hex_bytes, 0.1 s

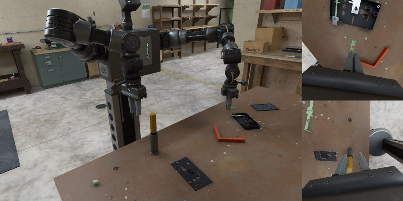R -86 383 792, 0 100 0, -70 0 72, 31. L 415 502 1045, -1 100 -1, 6 -1 -100, 4. Base. Camera 624, -2 39 92, 100 5 0

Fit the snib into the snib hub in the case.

8AE8188E97FC800768B7B90085D858800800800FFF800800800
